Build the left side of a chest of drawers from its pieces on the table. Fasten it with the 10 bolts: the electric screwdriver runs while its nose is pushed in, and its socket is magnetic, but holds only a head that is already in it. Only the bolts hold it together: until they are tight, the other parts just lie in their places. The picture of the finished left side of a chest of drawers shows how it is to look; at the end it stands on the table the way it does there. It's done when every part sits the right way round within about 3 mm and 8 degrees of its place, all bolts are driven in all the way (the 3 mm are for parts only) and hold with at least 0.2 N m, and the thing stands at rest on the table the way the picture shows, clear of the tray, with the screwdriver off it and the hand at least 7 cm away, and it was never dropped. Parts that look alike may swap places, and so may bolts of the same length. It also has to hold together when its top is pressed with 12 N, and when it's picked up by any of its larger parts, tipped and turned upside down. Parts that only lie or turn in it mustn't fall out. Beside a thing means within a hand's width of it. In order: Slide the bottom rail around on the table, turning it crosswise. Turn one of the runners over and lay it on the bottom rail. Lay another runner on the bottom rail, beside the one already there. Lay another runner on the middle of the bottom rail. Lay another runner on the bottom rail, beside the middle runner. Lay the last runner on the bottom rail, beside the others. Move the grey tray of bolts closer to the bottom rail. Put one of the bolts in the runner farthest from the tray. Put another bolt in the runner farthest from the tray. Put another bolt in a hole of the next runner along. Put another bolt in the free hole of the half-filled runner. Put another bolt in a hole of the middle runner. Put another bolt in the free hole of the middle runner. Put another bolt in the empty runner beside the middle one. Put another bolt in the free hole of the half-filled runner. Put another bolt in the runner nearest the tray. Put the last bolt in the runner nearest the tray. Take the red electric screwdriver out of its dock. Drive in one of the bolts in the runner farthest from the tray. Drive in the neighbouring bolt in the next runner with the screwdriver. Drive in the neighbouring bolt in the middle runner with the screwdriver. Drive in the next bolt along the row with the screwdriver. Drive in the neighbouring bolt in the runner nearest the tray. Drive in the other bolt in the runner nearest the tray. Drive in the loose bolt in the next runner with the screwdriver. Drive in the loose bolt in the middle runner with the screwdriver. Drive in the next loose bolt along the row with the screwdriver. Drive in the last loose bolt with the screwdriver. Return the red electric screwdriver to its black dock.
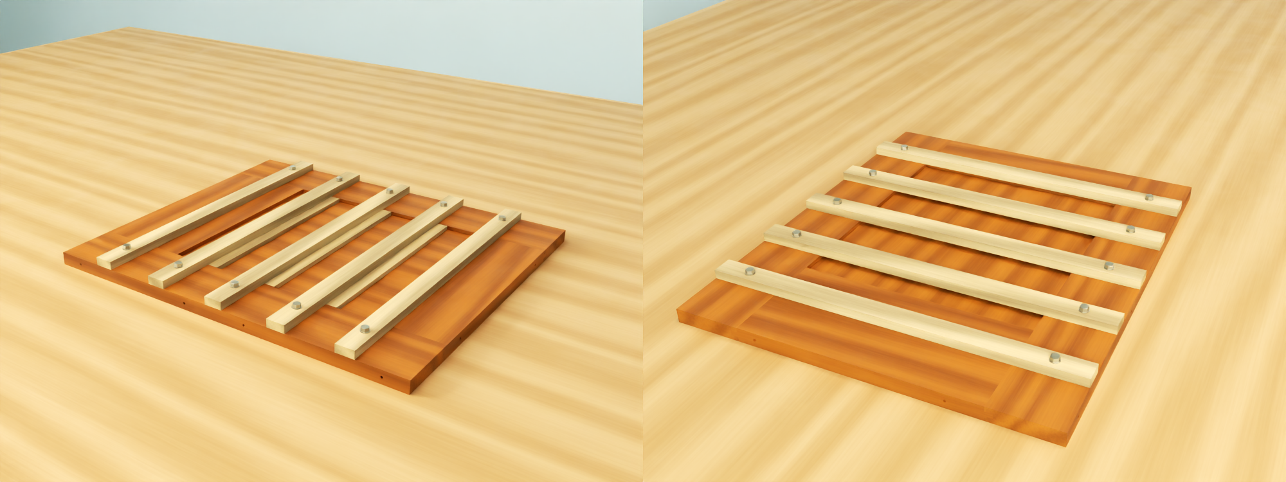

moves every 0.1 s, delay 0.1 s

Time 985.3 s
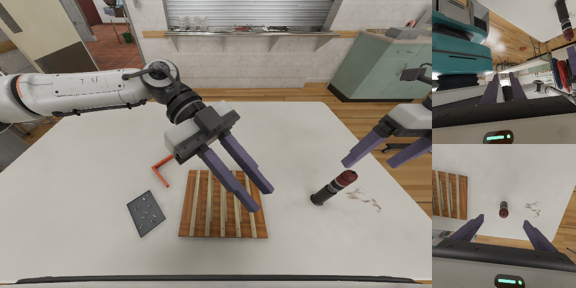C547 R601585307499600502600501499114e633541243 L512564274561549437574493566030e401535296 E500548

L442510522544528513500
L445502530540524515500
L449494533535520516500
L455488533530516516500
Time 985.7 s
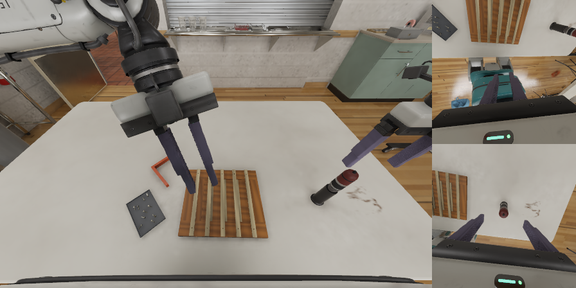C547 R601584307499600502600501499114e633541244 L488565284527590466595480522030e399515291 E500548

L462485530525513515500
L471485524519509513500
L480487516513505509500
L489492509507503505500
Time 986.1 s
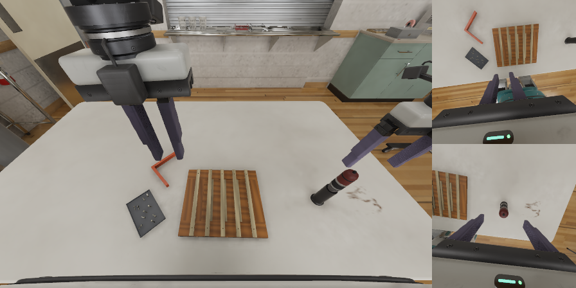C547 R601584307499600502600501499114e633541244 L473559296504600496600496501030e399505285 E500548

L495497504
L499500501
Le501496498
hold
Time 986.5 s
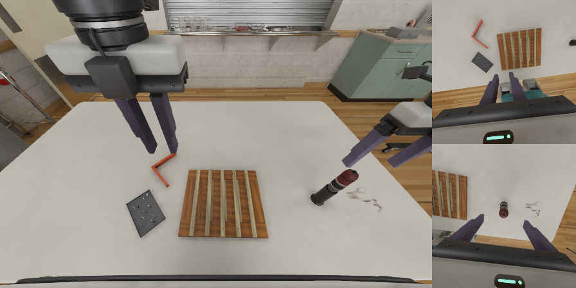C547 R601584307499600502600501499114e633541244 L471557297501600500600499499030e398503284 E500548

hold
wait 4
L501500499
L503501497499499499500
L507503494497497497500
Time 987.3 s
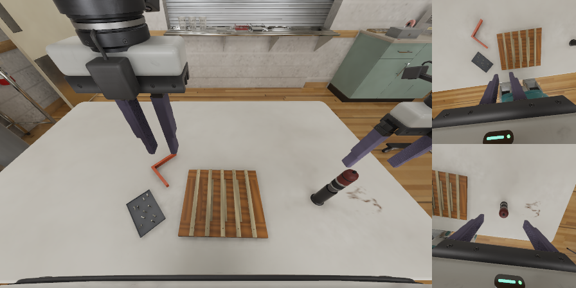C547 R601584307499600502600501499114e633541244 L471557297501600500600499500030e399502284 E500548

L511504491495495495500e499501500
L514504487493494494500
L518504483492492492500e498500499
L523504481490489490500e497500498
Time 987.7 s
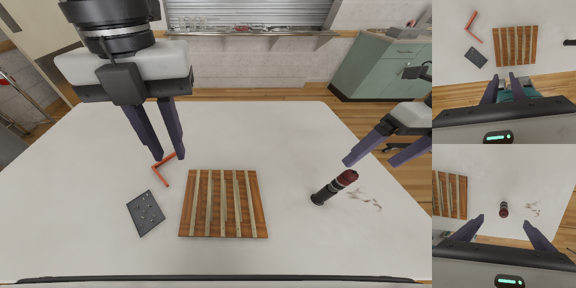C547 R601584307499600502600501499114e633541244 L475559293508599493600493507030e399503284 E500548

L526503479487487489500e497501499
L529501477484485489500e497503499
L533497475482482488500e497503499
L536492476480479488500e496503499
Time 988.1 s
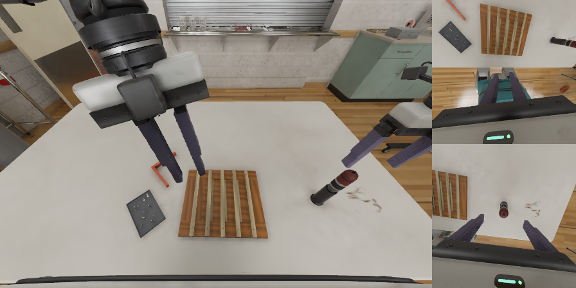C547 R601584307499600502600501499114e633541243 L487560284525594478594481528030e398503284 E500548

L537488478477476488500e495503499
L539484483474473488500e494504499
L540479489471471488500e494505499
L540476497468468489500e494505499
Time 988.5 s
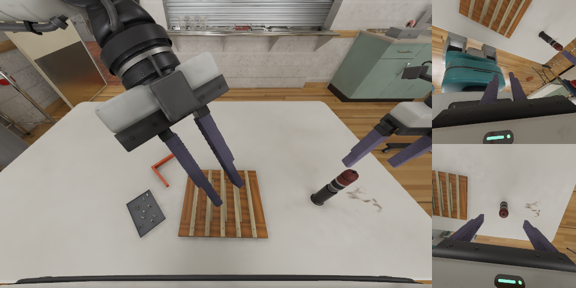C547 R601584307499600502600501499114e633541244 L503556274552577463574482565030e396504283 E500548

L539474508465466490500e494505498
L536474520463464491500
L530478532461461493500e493506498
L523484544459459494500
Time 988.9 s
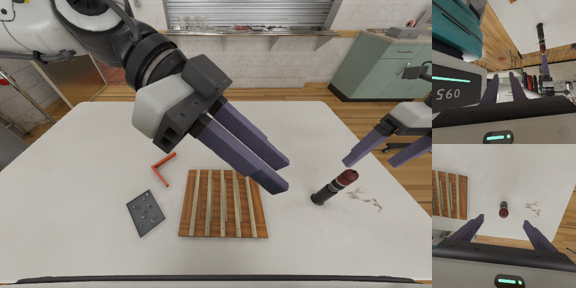C547 R601584307499600502600501499114e633541244 L520545277580548464531517593030e394506283 E500548

L515492555457458495500e494504498
L505503564455457496500
L492516570455455497500
L479531570456453498500
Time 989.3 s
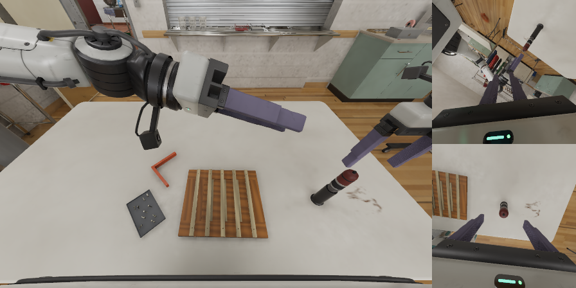C547 R601584307499600502600501499114e633541244 L527541300596529497481572566030e392507282 E500548

L465544567456452499500
L451557560457452500500
L439568551458450502500e496505499
L428577541460449504500
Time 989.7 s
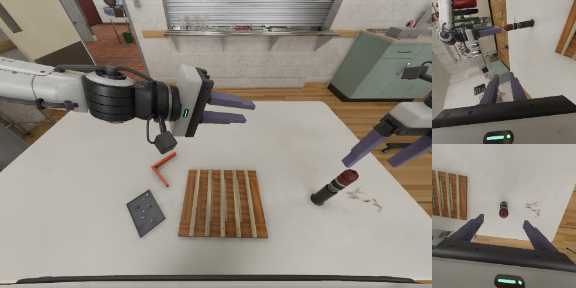C547 R601584307499600502600501499114e633541244 L510563331578543544464590475030e389510281 E500548

L419582529462449507500
L415583516464450511500
L418578501466453514500e512509514
L424570486469457516500
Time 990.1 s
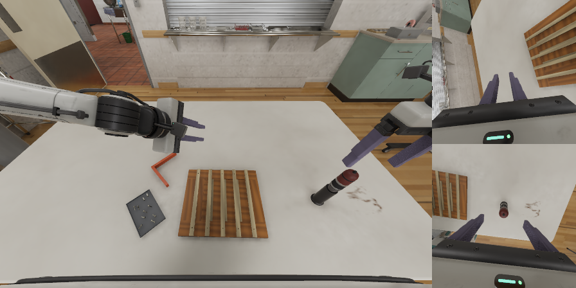C547 R601584307499600502600501499114e633541244 L475597342532579552500555417030e391514284 E500548

L431559472471461517500
L438548462472465517500
L447537454473468517500
L457526449474471517500
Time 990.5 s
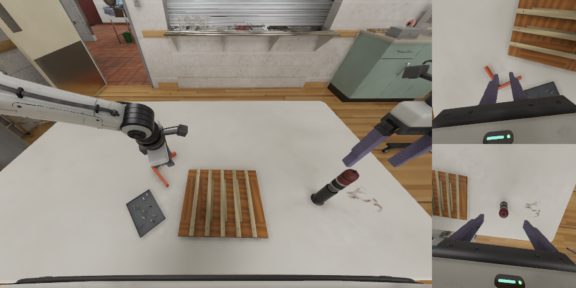C547 R601584307499600502600501499114e633541244 L449620332493597524537525411030e395518289 E500548

L466515447475474516500
L474507448476477515500
L481500451477481514500
L487495456479484513500
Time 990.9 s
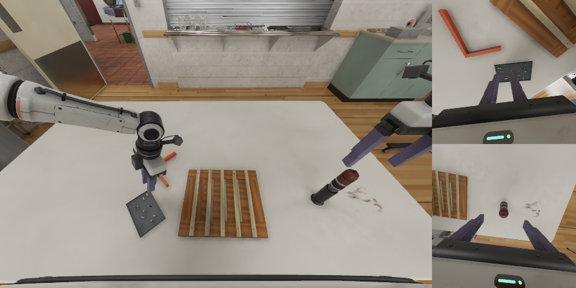C547 R601584307499600502600501499114e633541244 L433627310469593479567506426030e400524294 E500548

L491492462482486512500
L494490468484488510500
L498489473485490508500
L500489478487492507500
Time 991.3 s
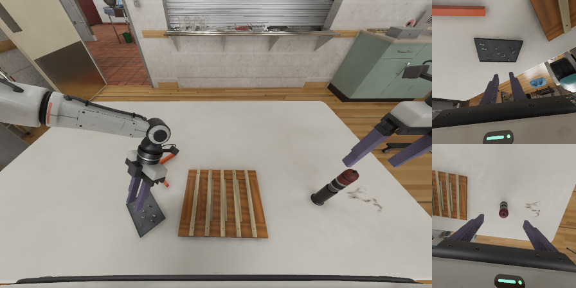C547 R601584307499600502600501499114e633541244 L429624293462576448581500442030e403529296 E500548

L500491483490494505500
L500493488493495504500
L501495492495497503500
hold
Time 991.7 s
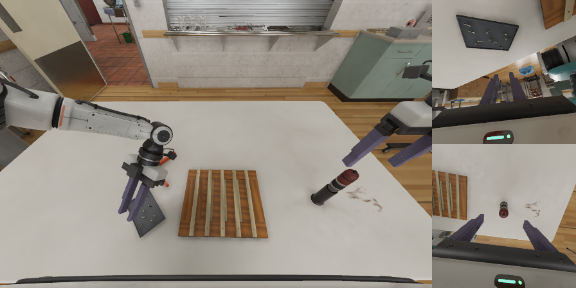C547 R601584307499600502600501499114e633541244 L429620284463563432587499451030e405532298 E500548

hold
L500500500
hold
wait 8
L500501500500499500482
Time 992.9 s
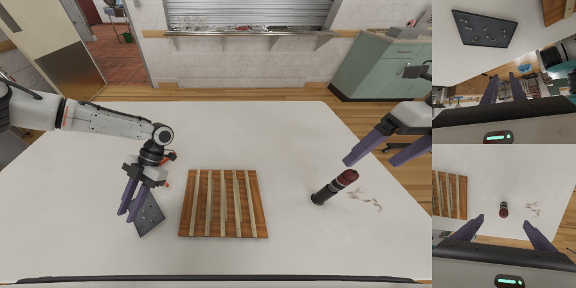C547 R601584307499600502600501499114e633541244 L429620284462562431587499451030e405532298 E500548

L500504500
L499509500
L499515500
L499522500e503518502
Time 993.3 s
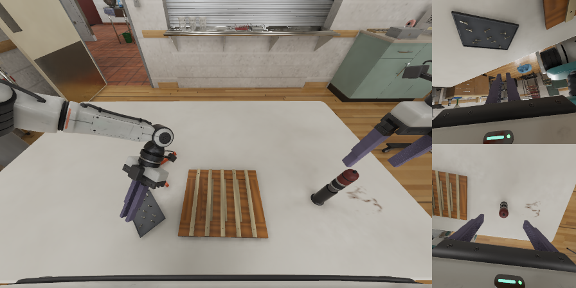C547 R601584307499600502600501499114e633541244 L429624284463562431588499452012e406535298 E500548

Re500498499 L499529501
L499532500e505526502
L499529501
L499524500e500523498
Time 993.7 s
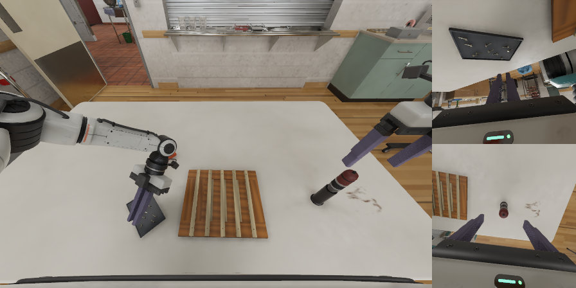C547 R601584307499600502600501499114e633541244 L429636284463561430588499452012e408543299 E500548

L500515501
L500510499e498512498
hold
hold
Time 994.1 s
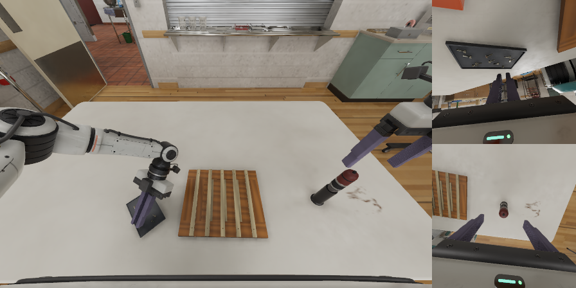C547 R601584307499600502600501499114e633541243 L428641284463562431588499452012e408550299 E500548

hold
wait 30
L500501500
L500503500
L500506499
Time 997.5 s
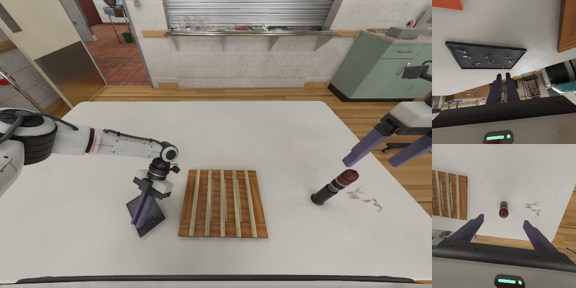C547 R601584307499600502600501499114e633541244 L428641284463562431588499452012e407551298 E500548

L500510499
L500512499
L500510499
L500507499
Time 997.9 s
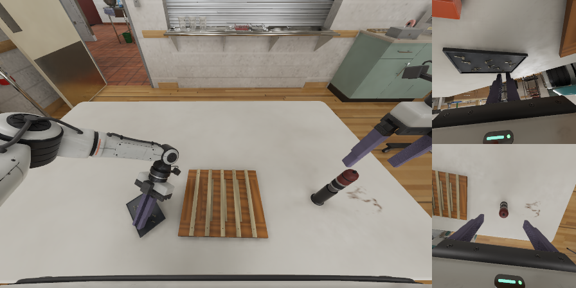C547 R601584307499600502600501499114e633541244 L429645284463562431588499452012e408553298 E500548

L500505500
L500503500
L500501500
hold
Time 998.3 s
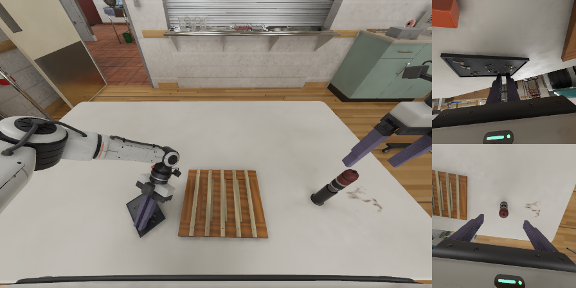C547 R601584307499600502600501499114e633541244 L428647284463562431588499452012e409555298 E500548

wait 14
L500501500500500500488
hold
hold
hold
hold
hold
L500500500
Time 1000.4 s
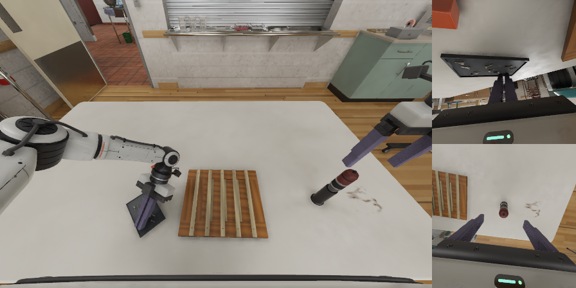C547 R601584307499600502600501499114e633541244 L428647284463561430588499452006e409555298 E500548

L500497500
L501492501501501499500
L506487503502502498500
L513484507504504497500
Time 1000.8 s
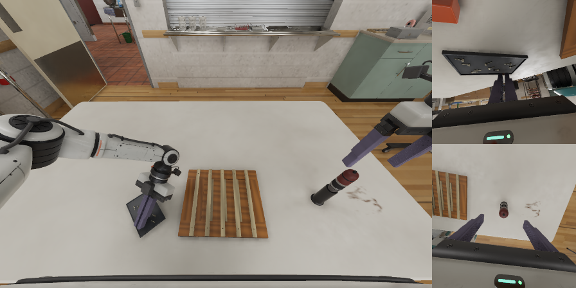C547 R601584307499600502600501499114e633541244 L430644284463564432587498451006e408552298 E500548

L524486512508507495500
L533489516511510493500e514482507
L537492518512512491500
L539494520512512490500
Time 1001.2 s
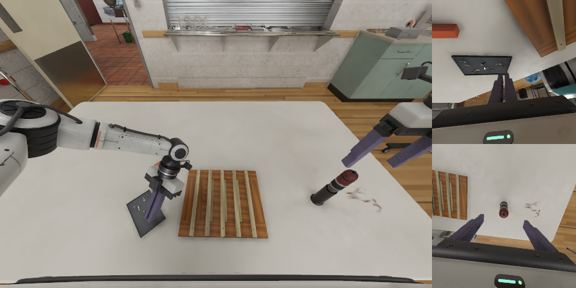C547 R601585307499600502600501499114e633542243 L440640289461574445580499440006e411548300 E500548

L540495520512512489500
L543494522513513487500
L545494523513514486500e513486504
L546495524512514485500
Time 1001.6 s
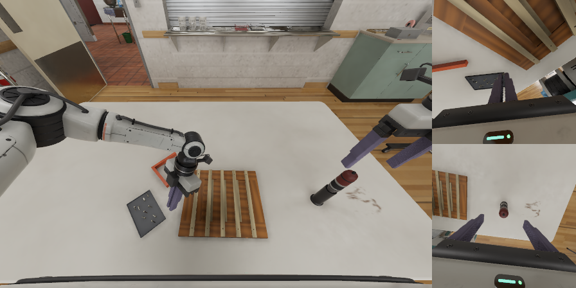C547 R601585307499600502600501499114e633541243 L459638299467589468567498426006e417543302 E500548

L547497525511514484500
L547498526510514483500
L547499526510515483500e507499501
Re500502501 L547501526509515483500
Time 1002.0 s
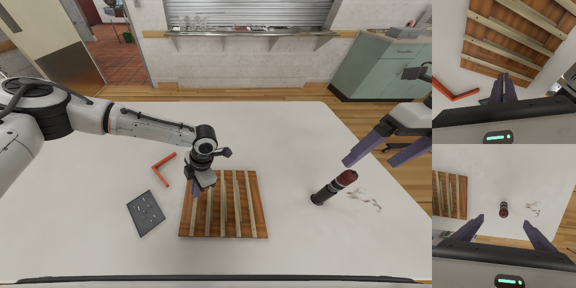C547 R601583307499600502600501499114e633541244 L482635311488599491546498411006e423538304 E500548

L548502525508515482500
L548502525507514481500
L544505523506513482500
L542505523505512483500
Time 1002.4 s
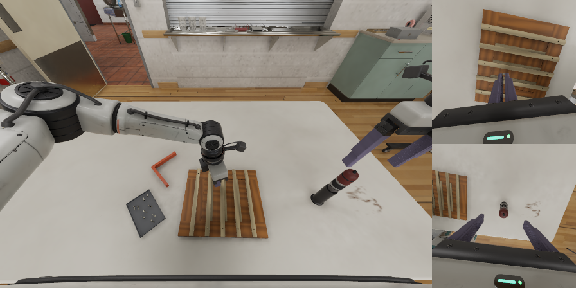C547 R601584307499600502600501499114e633541244 L502636322513599501525498403006e425543304 E500548

L542506523504512483500
L542507523503512483500e508522498
L540507522502512483500
L536506520502511485500
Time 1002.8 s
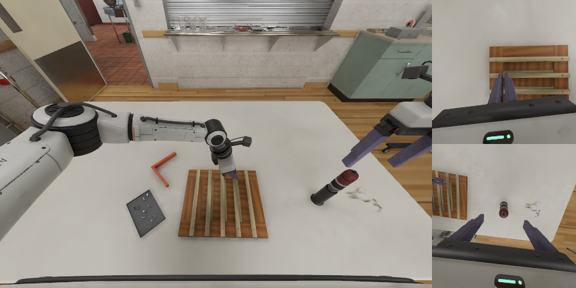C547 R601584307499600502600501499114e633541243 L519639330535594501508498400006e428551304 E500548

L527506514501508489500
L517504509501504493500
L507502504500502496500
hold
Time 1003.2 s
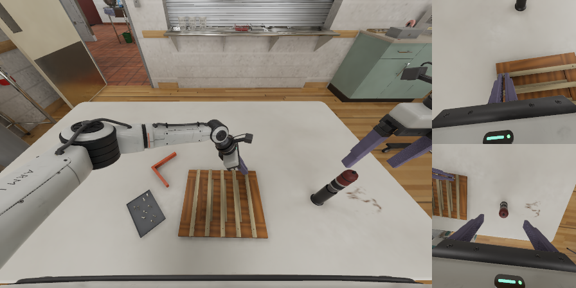C547 R601584307499600502600501499114e633541243 L529640336548588498497499400006e433561302 E500548

hold
L500500500
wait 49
L500501500
L500503500
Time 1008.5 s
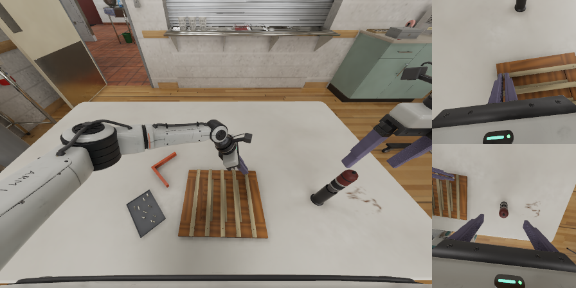C547 R601584307499600502600501499114e633541243 L529640336548588497497499400006e433561302 E500548

L500506499
L499508499
L499508500
L500505500
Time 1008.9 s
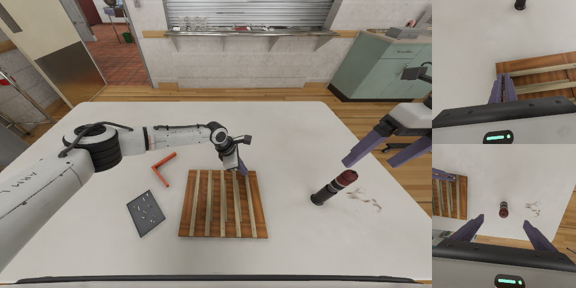C547 R601584307499600502600501499114e633541243 L529643336548588497497499400006e434562301 E500548

L501503500
L500502500
L500502500
L500502500
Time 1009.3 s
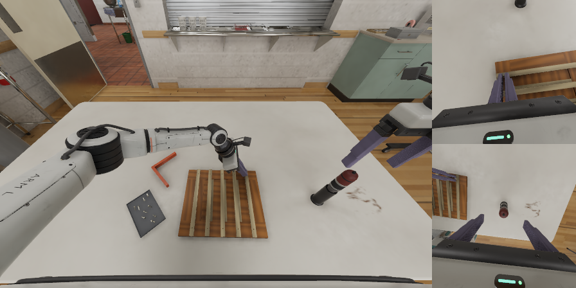C547 R601584307499600502600501499114e633541243 L529644336548588497497499400006e434563301 E500548

L500502500
L500502500
L500502500
L500502500
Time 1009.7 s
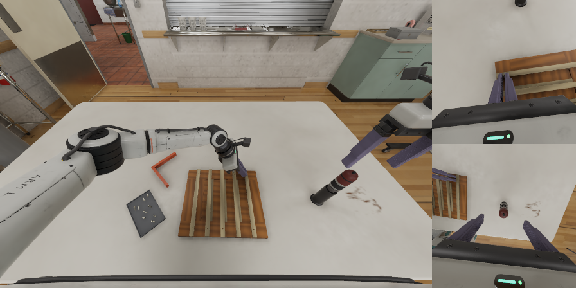C547 R601584307499600502600501499114e633541243 L529645336548588497497499400006e434564301 E500548

hold
hold
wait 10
L500502500
L500503500501500500514
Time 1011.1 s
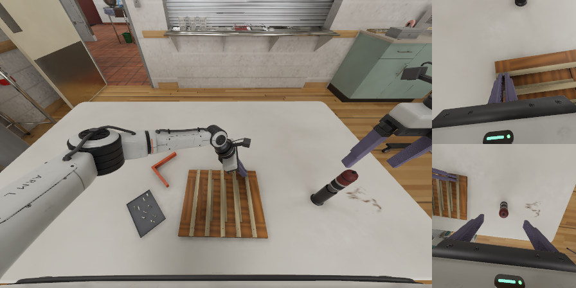C547 R601584307499600502600501499114e633541243 L529646336548588497497499400006e434564301 E500548

L500502500501500500506
hold
hold
hold
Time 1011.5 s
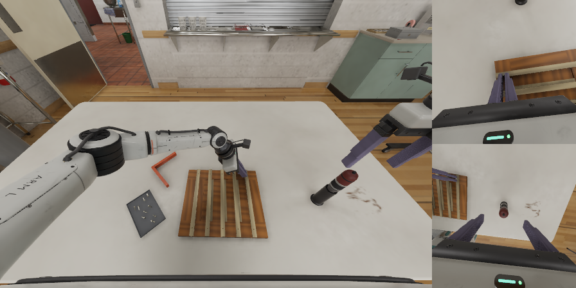C547 R601584307499600502600501499114e633541243 L529647336548588498497500400007e434564301 E500548

hold
hold
L500496500
L499492500500499500500
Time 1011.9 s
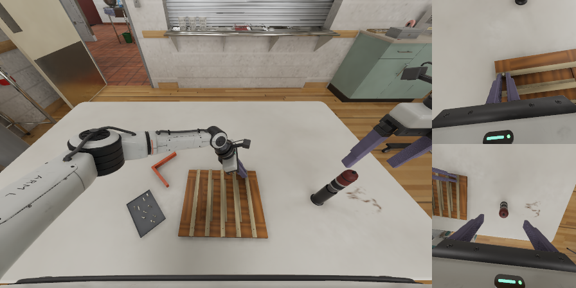C547 R601584307499600502600501499114e633541243 L529647336548588498497500400012e434564301 E500548

L496488499499497501500e495487504
L493487497499494503500
L485488494499488506500
L478490491499483509500
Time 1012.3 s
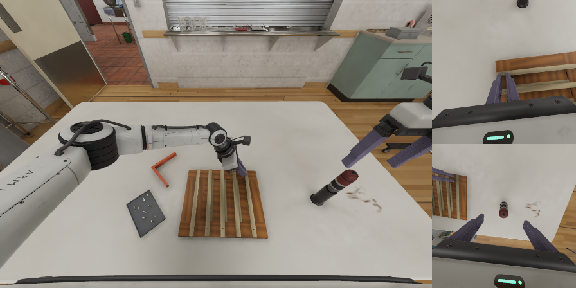C547 R601584307499600502600501499114e633541243 L527642335546589500502499400012e432559302 E500548

L475493490498480510500
L474496489497478511500
L473496488496477511500
L471496488495476511500
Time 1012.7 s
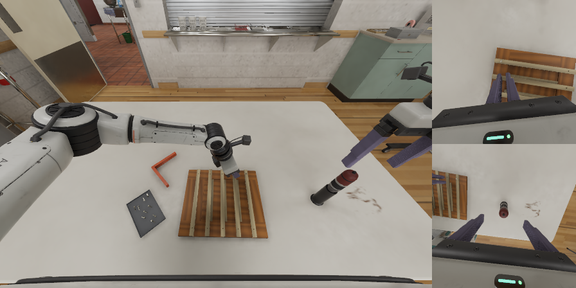C547 R601584307499600502600501499114e633541243 L517639331532594509531499405012e428550304 E500548

L472497488493477510500e500486501
Re500502501 L474497489493478509500
L474497489492477509500
L472497488491476509500
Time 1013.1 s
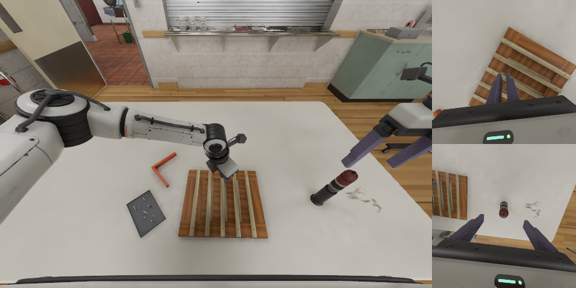C547 R601584307499600502600501499114e633541243 L504637326515599509561498421012e427544304 E500548

L473497488491476508500
L473498488490477507500e493496499
L474498489490477506500
L474499490490478505500
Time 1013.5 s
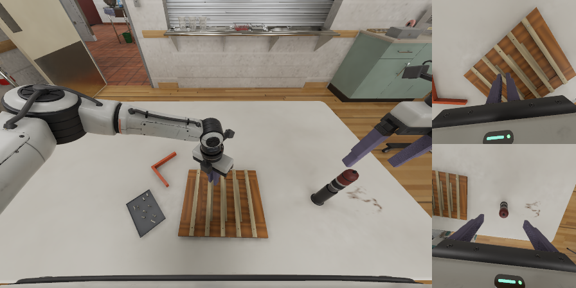C547 R601584307499600502600501499114e633541243 L492636320501600498586498448012e425542304 E500548

L475500489489478504500
L474500489488477503500
L474500490488477502500
L474501491489478501500e477503493
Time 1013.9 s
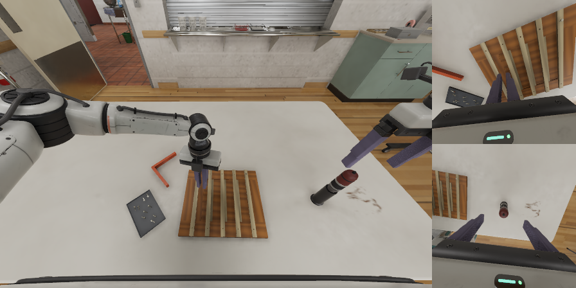C547 R601584307499600502600501499114e633541243 L480636315499598479599498486012e415545302 E500548

Re500503501 L474501491489477500500
L474502490488476499500
L473502490488476498500
L473502491489477497500e468505483
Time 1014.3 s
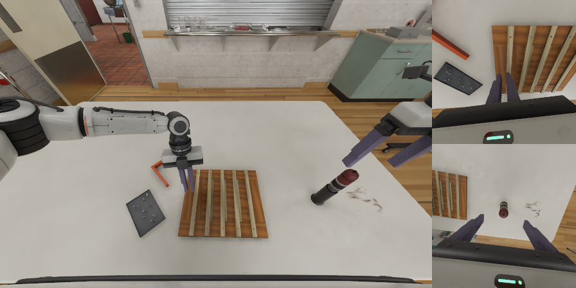C547 R601584307499600502600501499114e633541243 L469635311508594466599498517012e405546298 E500548

L474503491489478496500
L475504492490478495500
L474504493490477494500
L473504492490477494500
